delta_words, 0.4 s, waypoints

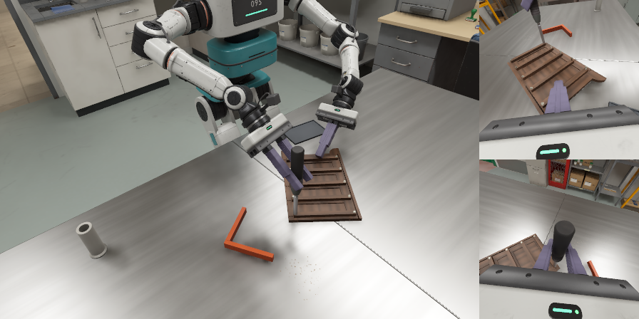R 109 546 563, 55 64 -53, -69 0 -72, 31. L 209 666 808, -49 57 -66, -80 0 60, 0. Base. Camera 703, -5 64 77, 100 8 0

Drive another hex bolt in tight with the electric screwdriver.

R up 20 tipaway 0 close 31 L right 1 down 11 away 2 tipaway 1 B500500500
